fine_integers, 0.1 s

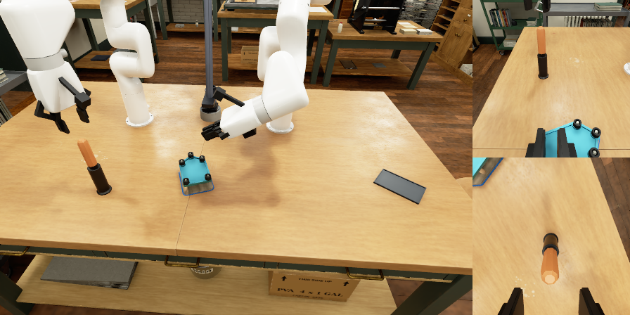R 514 -290 1045, 0 1 -100, 90 -44 0, 52. L 471 81 997, 0 -88 -48, -100 0 0, 11. Camera 1093 190 1427, -76 -5 -64, -7 100 1
51369,-29026,104533,-26589,-16530,-157,5244,47077,8064,99656,15752,-15672,9277,1127

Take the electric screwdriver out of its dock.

51219,-29244,104033,-26734,-16489,4,5242,49424,11509,102661,16919,-15967,8877,1128
